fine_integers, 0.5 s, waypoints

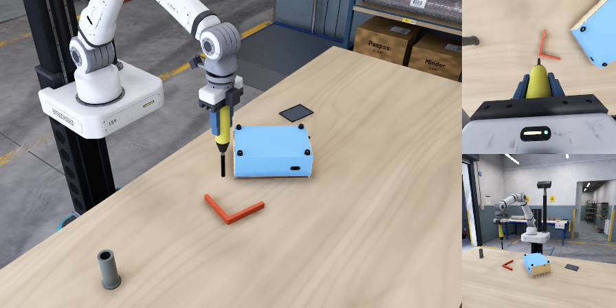R 661 -43 334, 0 0 -100, -5 100 0, 37. Base. Camera 1318 -759 978, -53 60 -60, 75 66 0
66085,-4263,33443,712,-31391,-62,3731,0,0,0

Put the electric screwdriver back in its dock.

62025,-23052,33832,700,-31391,21,2754,18,1,2
